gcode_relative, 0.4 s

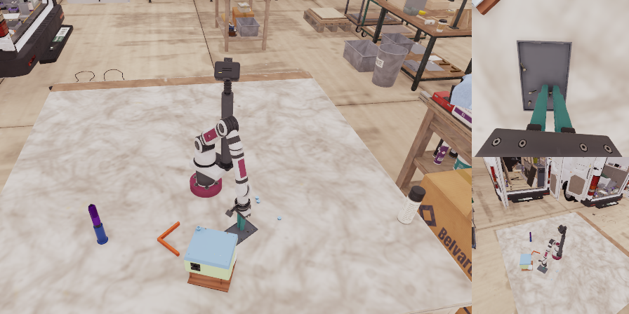R 126 309 16, 0 -1 -100, -28 -96 1, 10. Camera 1042 869 1292, -65 -43 -63, -57 82 3

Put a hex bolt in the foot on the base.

G91 G1 X-0.6 Y-0.6 Z-0.4 A0.0 B0.0 C0.0 S0.1
